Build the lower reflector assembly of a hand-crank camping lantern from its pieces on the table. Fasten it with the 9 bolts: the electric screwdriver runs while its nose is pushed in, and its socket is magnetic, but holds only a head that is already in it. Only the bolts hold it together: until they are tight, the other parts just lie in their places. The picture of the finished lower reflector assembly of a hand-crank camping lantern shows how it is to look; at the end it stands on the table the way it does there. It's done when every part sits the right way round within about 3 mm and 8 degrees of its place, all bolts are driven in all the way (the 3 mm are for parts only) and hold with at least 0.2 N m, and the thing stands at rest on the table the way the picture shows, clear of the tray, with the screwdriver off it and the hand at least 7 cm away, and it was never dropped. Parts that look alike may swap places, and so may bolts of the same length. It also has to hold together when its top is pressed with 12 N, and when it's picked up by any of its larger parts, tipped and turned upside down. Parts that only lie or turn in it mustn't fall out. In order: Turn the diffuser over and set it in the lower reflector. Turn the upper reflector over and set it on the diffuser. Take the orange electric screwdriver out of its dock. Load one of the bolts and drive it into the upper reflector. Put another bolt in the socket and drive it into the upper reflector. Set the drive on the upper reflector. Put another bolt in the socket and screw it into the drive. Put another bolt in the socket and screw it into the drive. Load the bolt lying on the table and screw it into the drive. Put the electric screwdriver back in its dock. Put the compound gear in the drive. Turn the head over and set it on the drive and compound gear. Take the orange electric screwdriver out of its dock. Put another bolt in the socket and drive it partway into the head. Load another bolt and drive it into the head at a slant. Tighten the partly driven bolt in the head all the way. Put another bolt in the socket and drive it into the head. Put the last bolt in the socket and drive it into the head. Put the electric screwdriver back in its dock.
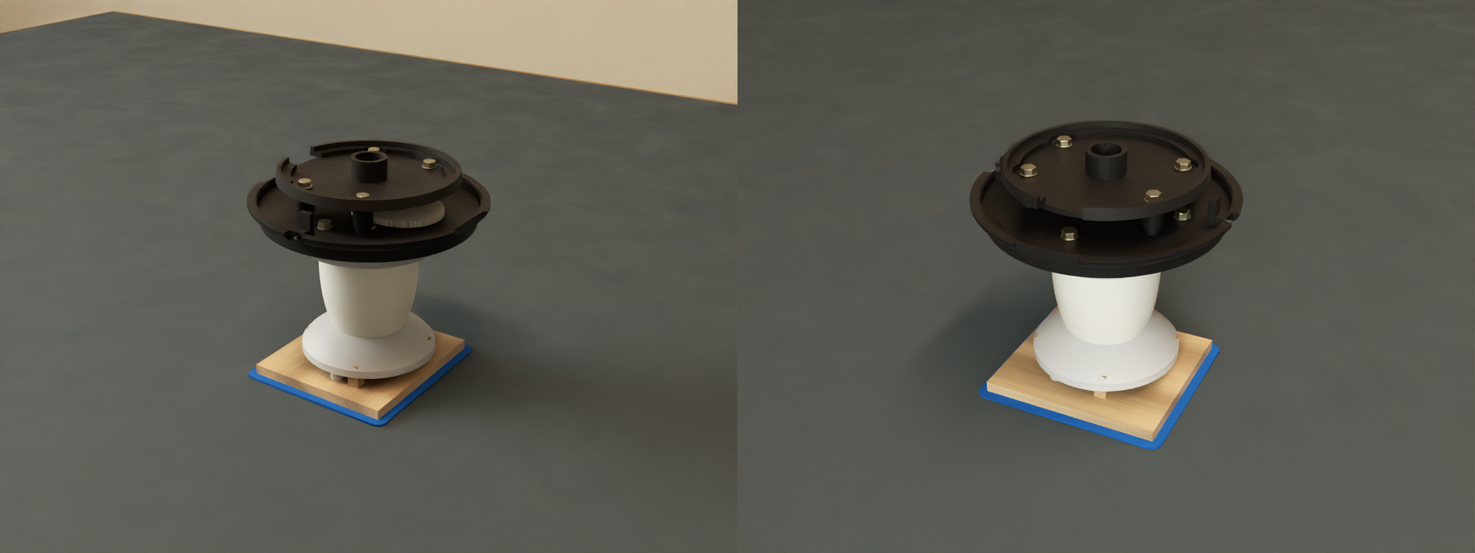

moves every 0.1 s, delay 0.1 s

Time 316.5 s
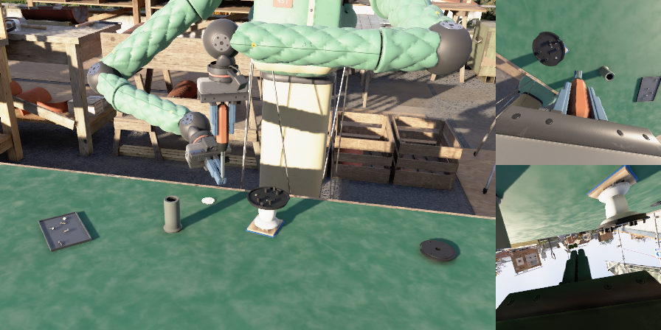C525 R487635511540533414591499542002e380607651 L487605509501600499404500474029e613549520

L502498500
L503498501
L503498502
L501498503
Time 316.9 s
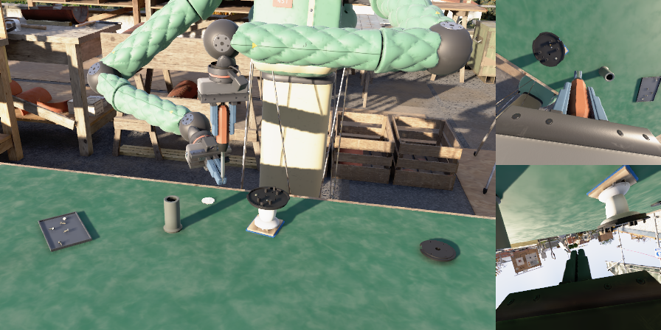C525 R488635511540533415591499542002e380607650 L487605509500600499404500474029e613549520

L500498503500502500500
L499498501500509500500
L500498500501516500500
L501498500501519500500
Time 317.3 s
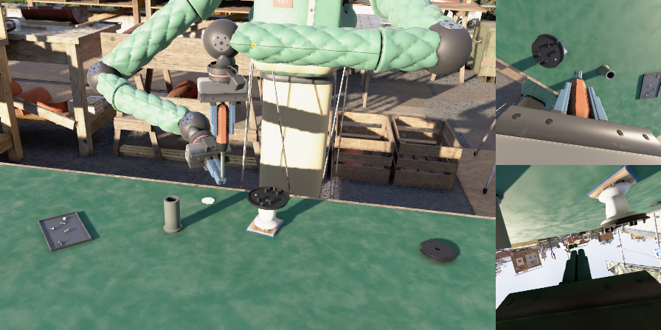C525 R487635511540533414591499542002e380607651 L487605509501600499401500486029e612548519

L502498500500519501500
L502498501500519501500
L502498502500519500500e496496499
L501498503500518500500
